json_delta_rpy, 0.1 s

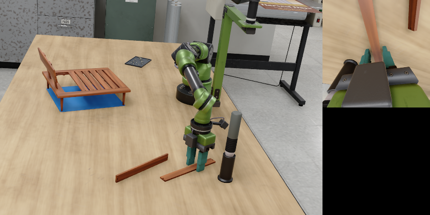R 108 584 14, 0 0 -100, 55 -84 0, 36. Camera 432 1802 748, -14 -90 -40, -99 11 10

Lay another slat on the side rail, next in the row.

{"arm": {"grip": 0.01}}
